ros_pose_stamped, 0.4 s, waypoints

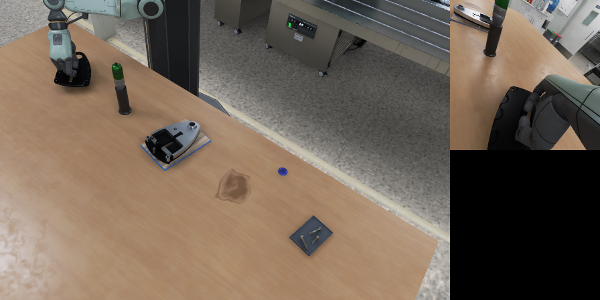R 44 -496 41, 0 10 -99, 89 -46 -5, 3, tips 22 40 129, 24 71 131, 8 54 76, -14 52 67. Base. Camera 1300 -622 998, -52 37 -77, 50 86 7
pose: {position: {x: 0.0438, y: -0.4965, z: 0.0409}, orientation: {x: -0.854, y: -0.517, z: -0.027, w: 0.044}}
gripper: {position: 0.0034}
thumb: {thumb_x: 0.0223, thumb_y: 0.0403, thumb_z: 0.1286}
index: {index_x: 0.0239, index_y: 0.0715, index_z: 0.1312}
middle: {middle_x: 0.0081, middle_y: 0.0541, middle_z: 0.0757}
ring: {ring_x: -0.0137, ring_y: 0.0518, ring_z: 0.0671}
base: {forward: 0.0000, left: 0.0000, turn_left: 0.000}

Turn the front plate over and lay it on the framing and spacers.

pose: {position: {x: 0.1186, y: -0.3727, z: 0.0638}, orientation: {x: -0.928, y: -0.365, z: 0.042, w: 0.061}}
gripper: {position: 0.0000}
thumb: {thumb_x: 0.0254, thumb_y: 0.0584, thumb_z: 0.1192}
index: {index_x: 0.0281, index_y: 0.0525, index_z: 0.1192}
middle: {middle_x: 0.0081, middle_y: 0.0541, middle_z: 0.0763}
ring: {ring_x: -0.0136, ring_y: 0.0518, ring_z: 0.0671}
